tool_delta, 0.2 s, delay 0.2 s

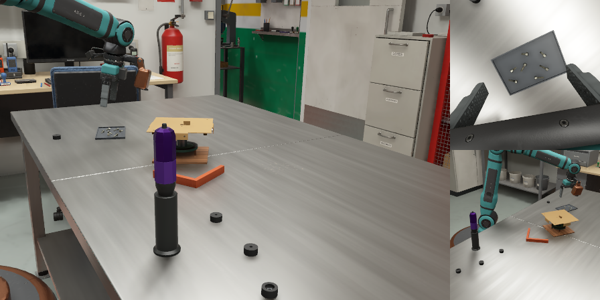R -383 279 1466, -19 98 0, 0 0 100, 110. Base. Camera 398, 1 29 96, 100 -2 0

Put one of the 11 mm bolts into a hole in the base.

R513515536500502500500 B500500500
